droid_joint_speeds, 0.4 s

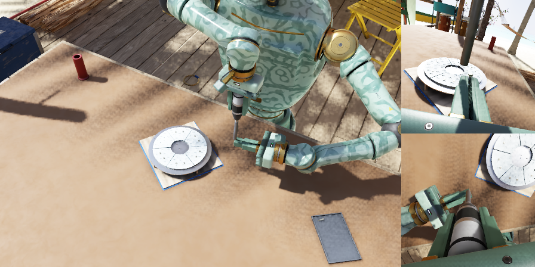R joints 138 -2 -102 76 159 -105 105, 484 66 277, 0 1 -100, 1 -100 -1, 33. L joints 59 58 -69 114 -31 32 -108, 470 74 117, 15 -99 -7, -99 -15 0, 2. Torso joints 201. Base. Camera 1157 339 976, -57 -34 -75, -51 86 0

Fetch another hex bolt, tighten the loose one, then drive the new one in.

[0.01, 0.02, 0.00, 0.07, -0.01, 0.03, 0.02, 0.79, 0.00, 0.00, 0.00, 0.00, 0.00, -0.01, 0.00, 0.95, 0.000, 0.000, 0.000, 0.000]
